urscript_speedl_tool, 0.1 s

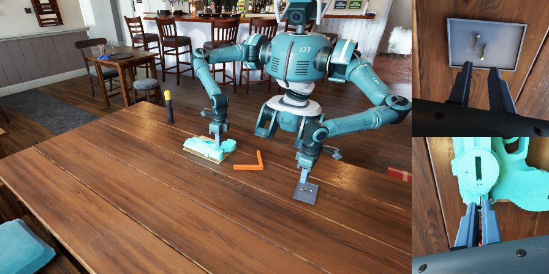R 45 595 946, -1 100 -2, 43 2 90, 6. L 367 619 720, 0 100 1, -61 1 -79, 22. Base. Camera 1443, -1 51 86, 100 3 0

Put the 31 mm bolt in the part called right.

speedl(in_tool([-0.003, -0.004, 0.007, 0.00, 0.00, 0.00]), a=5) # right
rq_move(255) # right
speedl(in_tool([0.000, 0.000, 0.000, 0.00, 0.00, 0.00]), a=5) # left
rq_move(205) # left
set_base([0.000, 0.000, 0.00])
